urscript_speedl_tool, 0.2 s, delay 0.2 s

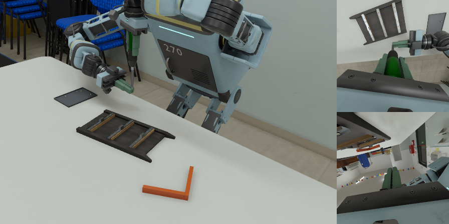R -96 584 1157, 78 14 -61, 62 -1 79, 2. L -90 427 1149, 0 100 0, -53 0 85, 31. Base. Camera 1461, 4 50 87, 100 -8 0

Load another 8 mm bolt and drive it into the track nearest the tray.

speedl(in_tool([0.000, 0.000, 0.000, 0.00, 0.00, 0.00]), a=5) # right
rq_move(255) # right
speedl(in_tool([0.000, 0.000, 0.013, 0.00, -0.01, 0.02]), a=5) # left
rq_move(255) # left
set_base([0.000, 0.000, 0.00])
